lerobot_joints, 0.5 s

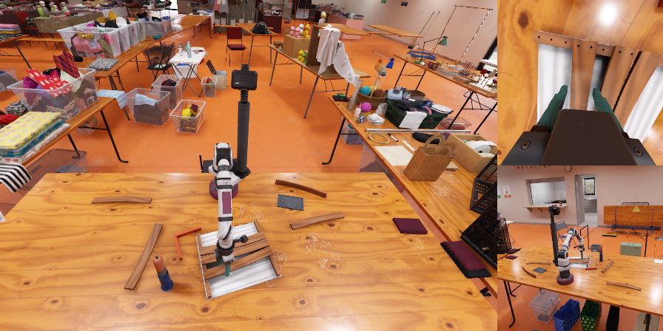R joints -48 54 78 -18 55 60, 336 360 35, 3 -2 -100, -43 -91 0, 50. Camera 667 728 979, -61 -50 -62, -66 75 5
{"j1.pos": -48.0, "j2.pos": 54.0, "j3.pos": 77.7, "j4.pos": -17.5, "j5.pos": 55.5, "j6.pos": 60.1, "grip.pos": 63}

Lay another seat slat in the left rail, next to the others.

{"j1.pos": -47.3, "j2.pos": 54.2, "j3.pos": 73.5, "j4.pos": -23.5, "j5.pos": 50.4, "j6.pos": 66.9, "grip.pos": 63}
